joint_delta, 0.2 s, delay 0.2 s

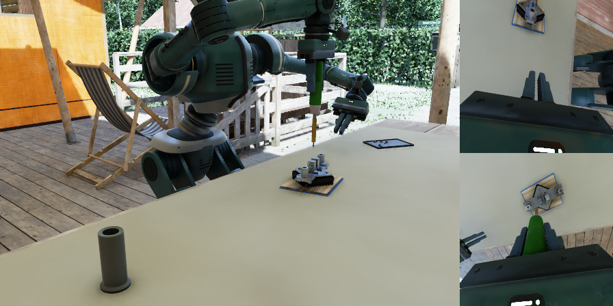R joints 111 19 -88 93 -70 98 75, 426 -32 254, 1 -1 -100, 0 -100 1, 32. L joints 29 79 -41 114 -54 60 -65, 367 230 88, 3 -79 -62, -99 -12 11, 7. Torso joints 291. Base. Camera 1005 -1003 379, -65 71 -26, 74 67 -1

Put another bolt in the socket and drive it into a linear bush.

R477546485464468503414468 L567532506439367649590501 B500500500
